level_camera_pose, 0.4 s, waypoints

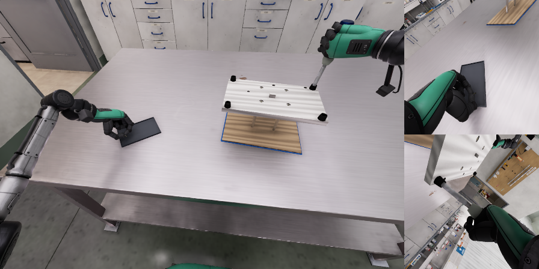R 364 206 548, 4 9 100, -99 15 3, 0, tips 35 64 103, 20 39 66, 5 37 66, -9 34 62, -22 33 59. L -290 474 412, 12 98 -15, -61 -5 -79, 0, tips 18 -40 105, 19 -53 107, 7 -45 63, -10 -43 56, -22 -42 51. Base. Head 7 39. Camera 491, -1 75 66, 100 2 0
R591551387504509600401515503000t500500500i500500500m500500500r500500500l500500500 L428619353512598485439495421000t500500500i500500500m500500500r500500500l500500500 B500500500 E500500

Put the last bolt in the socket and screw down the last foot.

R591553387504508600401516503000t499500500i500508491m500509495r499509495l501507490 L428618354516598490466496406000t500496498i501503498m500500501
